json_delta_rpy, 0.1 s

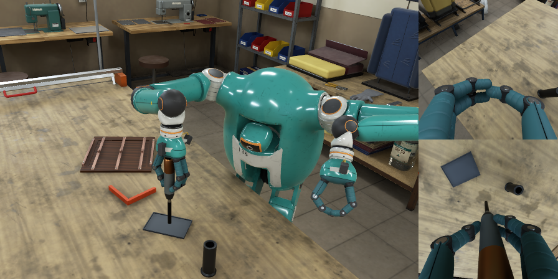R 577 -86 278, 13 5 -99, 9 99 6, 19, tips 0 -19 144, 12 17 146, -12 18 146. L 476 340 280, 63 13 -77, 21 -98 0, 0, tips 0 5 129, 12 -3 130, -12 -4 130. Base. Camera 1309 413 890, -78 -41 -47, -48 87 5

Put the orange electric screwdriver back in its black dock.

{"right": {"grip": 0.04}, "base": {"forward": 1.0, "left": 4.8, "turn_left": 2.5}}
